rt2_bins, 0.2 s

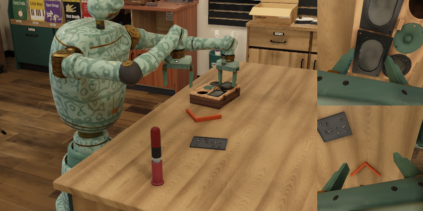R 479 28 227, 0 1 -100, -98 -22 0, 100. L 525 506 81, 0 -5 -100, -99 13 -1, 68. Base. Camera 1280 -1577 855, -45 81 -38, 88 48 -3

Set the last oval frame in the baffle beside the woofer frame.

0 128 128 128 128 128 128 24 128 127 127 135 127 128 127 128 128 128
